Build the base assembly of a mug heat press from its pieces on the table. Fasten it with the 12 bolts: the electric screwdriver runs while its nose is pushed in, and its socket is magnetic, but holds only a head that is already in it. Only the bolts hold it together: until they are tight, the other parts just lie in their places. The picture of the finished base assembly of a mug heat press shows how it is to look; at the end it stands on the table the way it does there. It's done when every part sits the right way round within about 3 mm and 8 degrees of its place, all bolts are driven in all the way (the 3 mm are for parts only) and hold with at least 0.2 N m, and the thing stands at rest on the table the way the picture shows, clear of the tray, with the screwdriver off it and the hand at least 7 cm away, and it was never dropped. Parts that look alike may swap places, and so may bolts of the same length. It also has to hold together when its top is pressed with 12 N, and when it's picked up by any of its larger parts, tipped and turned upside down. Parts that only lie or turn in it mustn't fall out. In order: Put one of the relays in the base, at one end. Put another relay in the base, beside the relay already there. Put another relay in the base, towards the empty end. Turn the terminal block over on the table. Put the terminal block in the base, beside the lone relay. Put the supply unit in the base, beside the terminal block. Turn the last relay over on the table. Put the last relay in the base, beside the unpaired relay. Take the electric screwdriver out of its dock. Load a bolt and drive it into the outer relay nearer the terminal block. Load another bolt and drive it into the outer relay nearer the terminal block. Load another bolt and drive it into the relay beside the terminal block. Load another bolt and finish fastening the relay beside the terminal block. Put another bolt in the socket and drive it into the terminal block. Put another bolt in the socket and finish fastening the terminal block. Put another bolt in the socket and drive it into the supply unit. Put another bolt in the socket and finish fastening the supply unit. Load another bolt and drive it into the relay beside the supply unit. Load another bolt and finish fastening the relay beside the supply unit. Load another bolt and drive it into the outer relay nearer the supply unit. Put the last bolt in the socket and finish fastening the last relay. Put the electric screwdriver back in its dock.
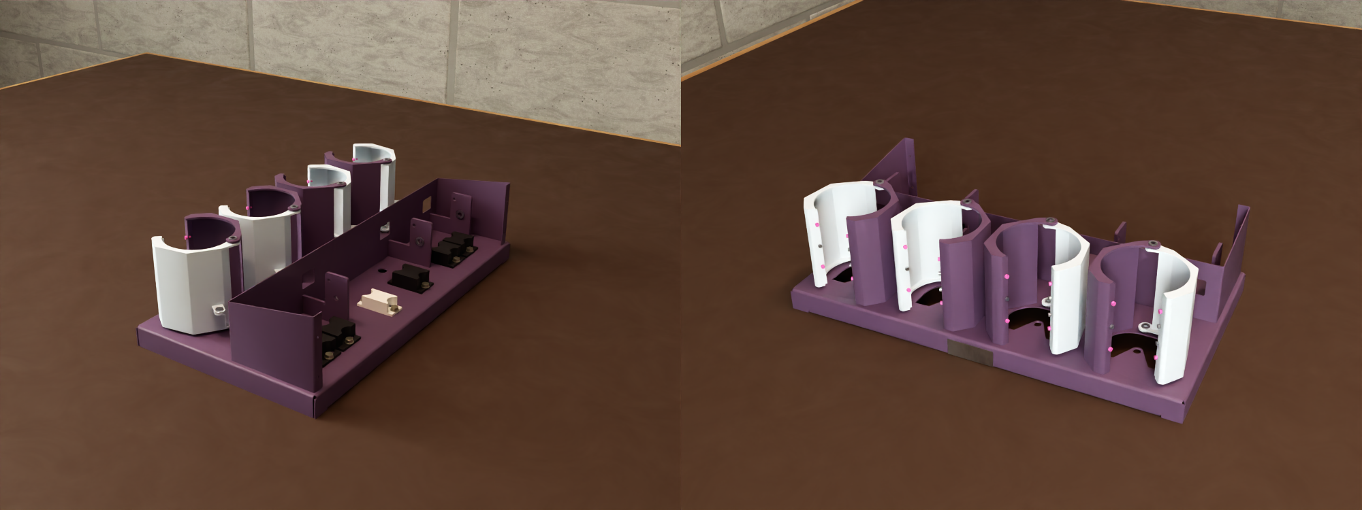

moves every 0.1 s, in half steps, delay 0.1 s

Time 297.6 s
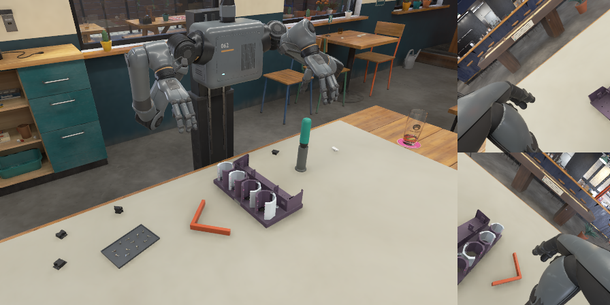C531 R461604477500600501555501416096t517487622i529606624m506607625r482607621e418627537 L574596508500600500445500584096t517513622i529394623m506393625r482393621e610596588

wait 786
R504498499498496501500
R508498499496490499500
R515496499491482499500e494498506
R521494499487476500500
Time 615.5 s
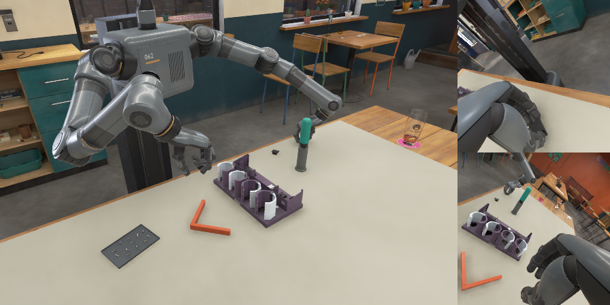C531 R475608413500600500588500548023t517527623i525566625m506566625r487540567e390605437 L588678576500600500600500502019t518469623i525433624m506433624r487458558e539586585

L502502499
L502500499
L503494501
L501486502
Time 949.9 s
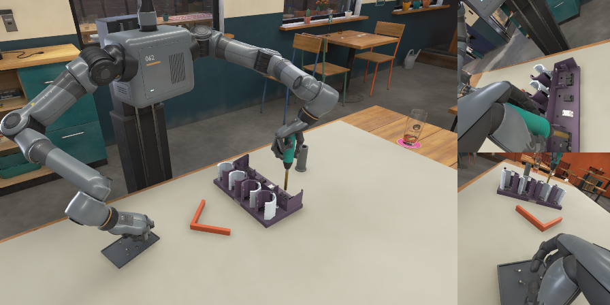C531 R427676423493596527598502517004t518532607i525561609m506544574r487540567e344601458 L548634470509599489597489480028t517475623i526430625m506431624r486457556e536578549

Li501513497m499511496
Li500513497m499511496
Li500513497m499511496
Li500514497m499511496
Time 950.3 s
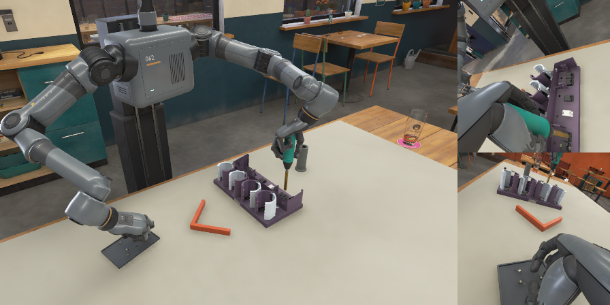C531 R427676423493596527598502517004t518532607i525561609m506544574r487540567e344601458 L548634470509599489597489480028t517475623i526429624m506431624r486457556e536578549

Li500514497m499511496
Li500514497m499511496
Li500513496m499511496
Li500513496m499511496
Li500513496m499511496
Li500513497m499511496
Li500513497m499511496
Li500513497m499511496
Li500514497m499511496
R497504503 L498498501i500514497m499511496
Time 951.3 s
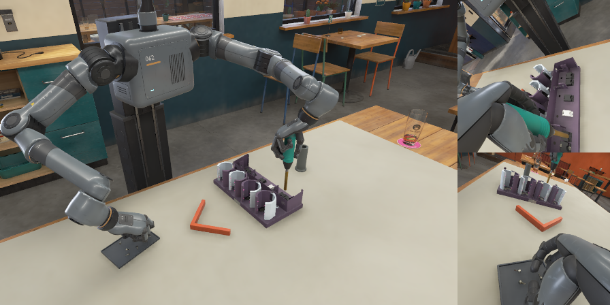C531 R427676423493596527598502517004t518532607i525561609m506544574r487540567e344601458 L548634470509599489597489480028t517475623i526429624m506431624r486457556e536578549

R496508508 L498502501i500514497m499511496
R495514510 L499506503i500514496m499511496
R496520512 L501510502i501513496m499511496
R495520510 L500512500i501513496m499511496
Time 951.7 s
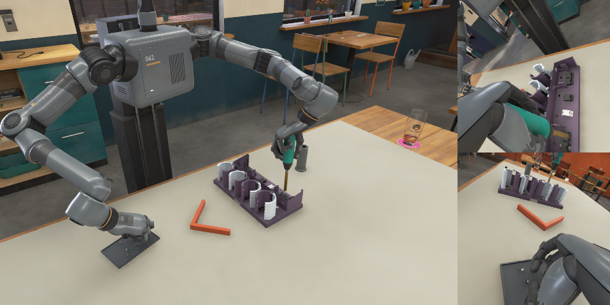C531 R426678424493596527598502517004t518532607i525561609m506544574r487540567e344601459 L547635470509599488597489480028t517475623i526430624m506431624r486457556e536578549

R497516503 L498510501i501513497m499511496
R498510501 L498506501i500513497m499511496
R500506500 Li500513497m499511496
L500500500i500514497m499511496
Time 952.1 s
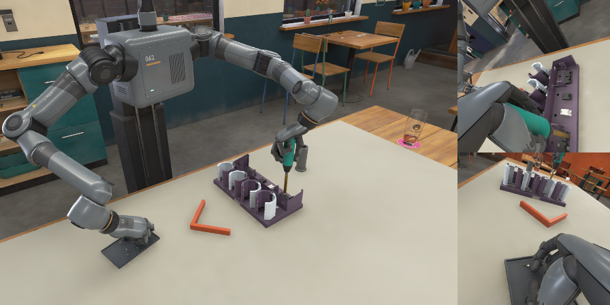C531 R425681425493596527598502517004t518532607i525561609m506544574r487540567e344602460 L548637470509599489597489480028t517475623i526429624m506431624r486457556e536579549

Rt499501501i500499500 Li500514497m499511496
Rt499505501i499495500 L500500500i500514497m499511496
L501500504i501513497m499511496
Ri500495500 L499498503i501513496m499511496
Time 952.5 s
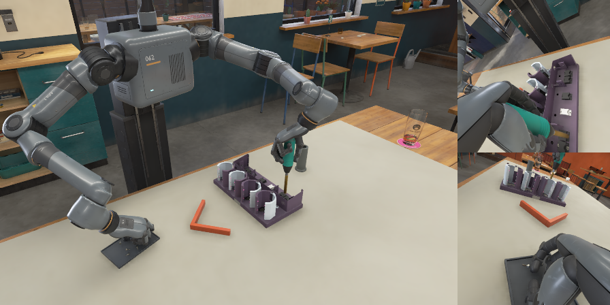C531 R425681425493596527598502517002t518533607i525559609m506544574r487540567e344603460 L548638470509599489597489480028t517475623i526430624m506431624r486457556e535580548

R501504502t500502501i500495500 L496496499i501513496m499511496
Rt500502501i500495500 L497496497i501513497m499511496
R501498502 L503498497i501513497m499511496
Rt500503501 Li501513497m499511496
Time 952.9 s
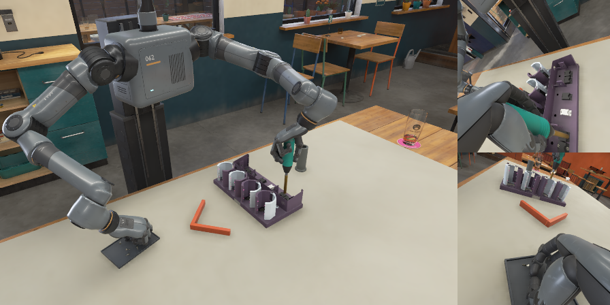C531 R425681425493596527598502517000t518538607i524552609m506544574r487540567e344602460 L547638470509599488597489480028t517475623i526429624m506431624r486457556e535580548

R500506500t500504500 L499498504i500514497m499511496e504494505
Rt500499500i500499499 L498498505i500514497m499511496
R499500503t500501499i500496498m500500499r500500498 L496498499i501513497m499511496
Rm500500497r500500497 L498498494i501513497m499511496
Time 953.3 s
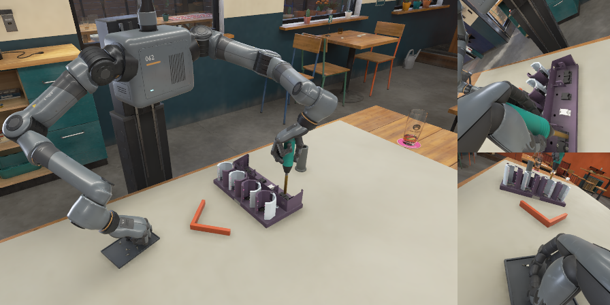C531 R426681425493596527598502517000t518540607i524552609m506544574r487540567e344603460 L548638471509599488597489480028t517475623i526430624m506431624r486457556e536579549

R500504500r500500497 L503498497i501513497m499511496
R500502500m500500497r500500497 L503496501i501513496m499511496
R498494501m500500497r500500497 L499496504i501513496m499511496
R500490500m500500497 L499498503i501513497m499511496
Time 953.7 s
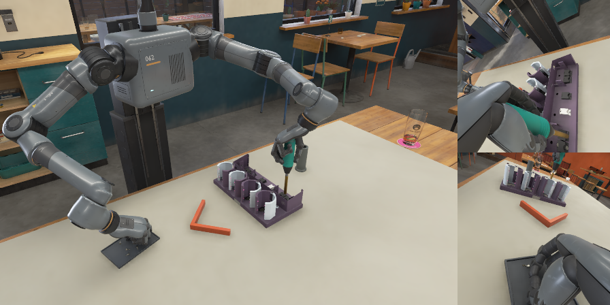C531 R426682425493596527598502517000t518539606i524550609m506544571r487540563e344603460 L548638470509599489597489480028t517475623i526430624m506431624r486457556e535579548

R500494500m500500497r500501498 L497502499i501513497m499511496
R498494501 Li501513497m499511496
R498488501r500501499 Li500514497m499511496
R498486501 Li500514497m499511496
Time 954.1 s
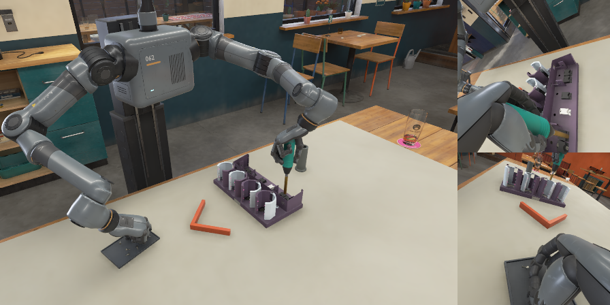C531 R426680425493596527598502517000t518539607i524550609m506544568r487541561e344602460 L548639470509599489597489480028t517475623i526429624m506431624r486457556e535579548

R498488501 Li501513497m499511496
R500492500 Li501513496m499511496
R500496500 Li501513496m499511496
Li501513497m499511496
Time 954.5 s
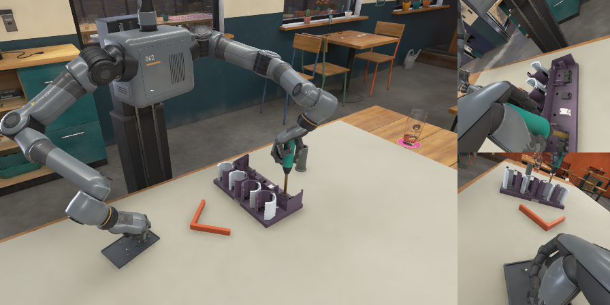C531 R425678425493596527598502517000t518539607i524550609m506544568r487542560e343601460 L548639470509599489597489480028t517475623i526430624m506431624r486457556e535579548

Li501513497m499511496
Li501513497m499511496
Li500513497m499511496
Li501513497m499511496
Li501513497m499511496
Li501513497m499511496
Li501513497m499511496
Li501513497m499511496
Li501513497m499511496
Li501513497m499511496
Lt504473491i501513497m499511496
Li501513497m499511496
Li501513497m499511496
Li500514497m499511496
